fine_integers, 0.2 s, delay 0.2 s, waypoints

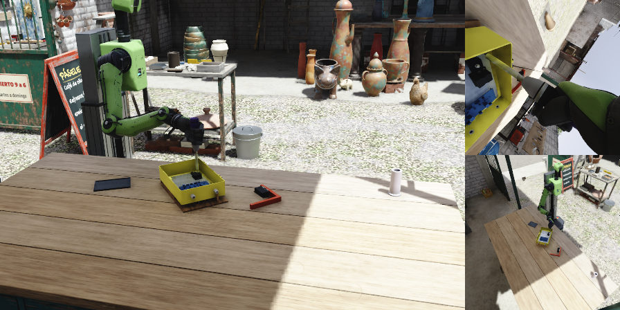R 643 -508 958, 49 -86 -14, 85 51 -13, 0, tips 36 64 103, 20 35 73, 6 34 72, -9 30 68. Base. Camera 1367 -2143 1590, -31 88 -37, 95 32 -3
64296,-50788,95774,7936,16099,-8640,0,3629,6443,10286,1955,3452,7255,557,3394,7168,-881,2997,6755,0,0,0

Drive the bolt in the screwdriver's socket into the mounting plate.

64233,-50629,95462,7919,16133,-8595,0,3370,7400,9665,2112,4456,5459,548,4188,5561,-920,3993,4852,12,0,-4
